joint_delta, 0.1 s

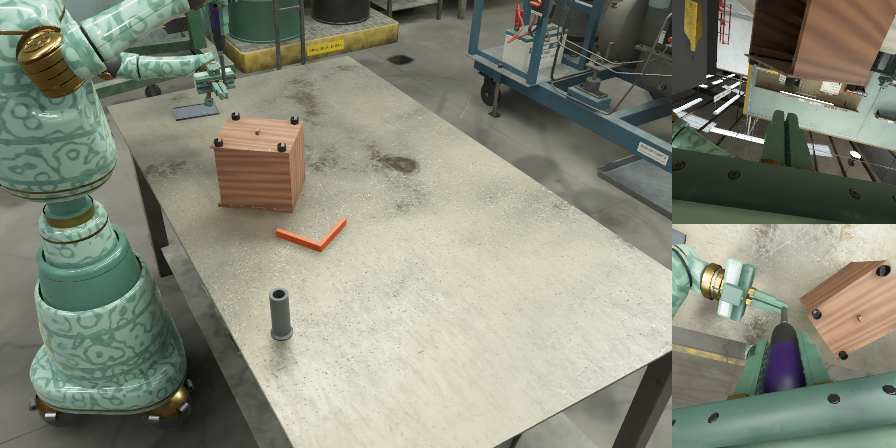R joints 116 0 -96 69 148 -113 75, 481 41 1166, 0 0 -100, 50 -87 0, 30. L joints 36 25 -37 77 148 -82 114, 473 45 980, -8 -100 -4, 100 -8 0, 3. Torso joints 369. Base. Camera 7 -1523 1711, 37 71 -59, 88 -47 -1

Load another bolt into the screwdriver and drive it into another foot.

R501500500501501499501470 L501501500500501499501503 B500500500
